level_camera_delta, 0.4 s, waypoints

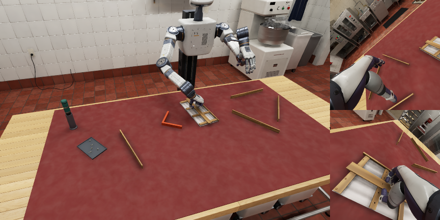R 210 821 1138, -7 100 5, 92 4 39, 11, tips 17 29 106, 18 65 107, 6 45 62, -10 43 56, -22 42 51. L 514 558 1224, 0 100 0, -27 0 96, 96, tips 15 12 123, 21 -106 124, 4 -106 125, -13 -107 122, -28 -104 102. Base. Camera 833, 0 59 81, 100 0 0

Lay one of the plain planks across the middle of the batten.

R500500500500500500506t500496500i500504500m500500500r500499501l500500500 L500500500
